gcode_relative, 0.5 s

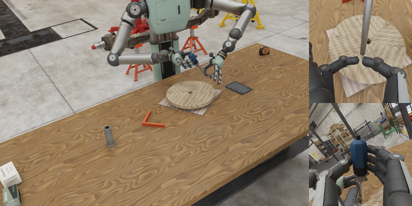R 566 -16 1037, 86 50 13, 50 -73 -47, 25, tips 0 -23 145, 23 20 147, 0 19 146, -23 19 146. L 549 73 893, 20 -75 -63, -97 -25 0, 5, tips 0 12 129, 23 -97 134, 0 -10 130, -23 -98 132. Base. Camera 2112 -591 1801, -83 17 -53, 27 96 -11

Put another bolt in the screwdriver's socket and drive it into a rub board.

T1 G91 G1 X2.2 Y-7.6 Z14.1 A-3.8 B-1.3 C3.1 S10.1
T2 G91 G1 X0.6 Y48.5 Z-6.5 A2.8 B-1.3 C-1.1 S6.8
T2 M100 (thumb) 0.0 -0.5 -0.3
T2 M100 (index) 0.0 0.0 -0.9
T2 M100 (ring) 0.0 -3.2 -2.1
